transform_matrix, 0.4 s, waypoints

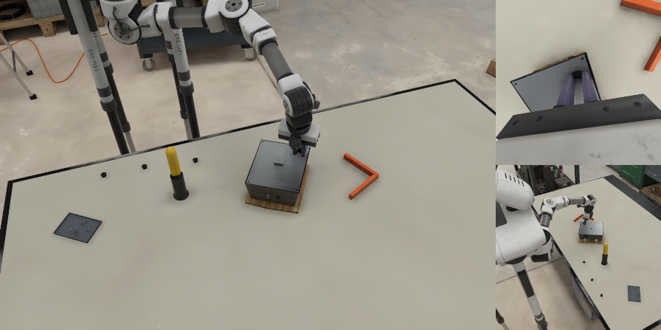R 723 404 104, -16 14 -98, 65 76 0, 16. Base. Camera 1526 21 954, -67 18 -72, 30 95 -4
matrix: -0.746 0.647 -0.158 0.723 0.632 0.763 0.138 0.404 0.210 0.003 -0.978 0.104; gripper: 0.016
base: 0.000 0.000 0.000

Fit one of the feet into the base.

matrix: -0.762 0.647 -0.025 0.721 0.647 0.762 0.013 0.407 0.028 -0.006 -1.000 0.115; gripper: 0.014
